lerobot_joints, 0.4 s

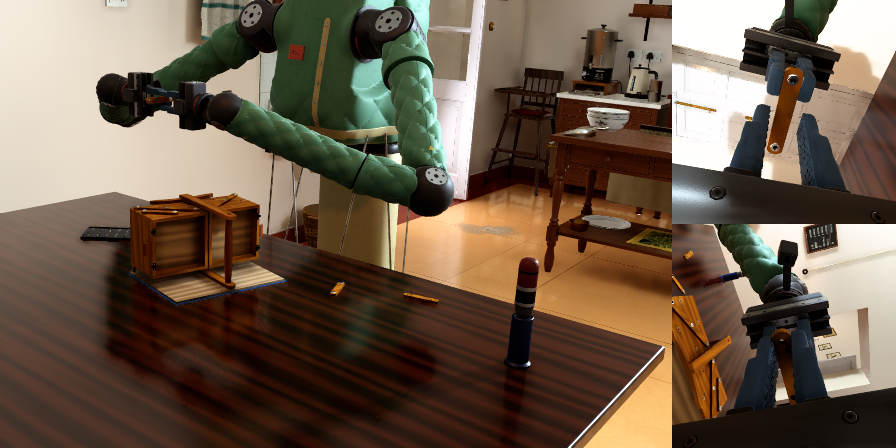R joints 29 53 -37 125 -47 41 -156, 602 -95 370, 1 100 1, 0 -1 100, 14. L joints 41 38 -51 120 114 -33 40, 628 -66 369, 0 -100 0, -1 0 -100, 24. Torso joints 751. Camera 1955 1449 631, -78 -57 -27, -60 80 5
{"right_j1.pos": 28.9, "right_j2.pos": 52.7, "right_j3.pos": -36.7, "right_j4.pos": 124.6, "right_j5.pos": -47.0, "right_j6.pos": 41.1, "right_j7.pos": -155.9, "right_grip.pos": 12, "left_j1.pos": 40.7, "left_j2.pos": 38.0, "left_j3.pos": -50.7, "left_j4.pos": 120.3, "left_j5.pos": 114.3, "left_j6.pos": -33.1, "left_j7.pos": 39.6, "left_grip.pos": 22, "t1.pos": 751.3}

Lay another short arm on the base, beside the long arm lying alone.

{"right_j1.pos": 28.9, "right_j2.pos": 52.7, "right_j3.pos": -36.8, "right_j4.pos": 124.6, "right_j5.pos": -47.1, "right_j6.pos": 41.0, "right_j7.pos": -155.8, "right_grip.pos": 0, "left_j1.pos": 41.3, "left_j2.pos": 37.2, "left_j3.pos": -51.7, "left_j4.pos": 120.1, "left_j5.pos": 112.9, "left_j6.pos": -32.4, "left_j7.pos": 40.7, "left_grip.pos": 22, "t1.pos": 751.3}
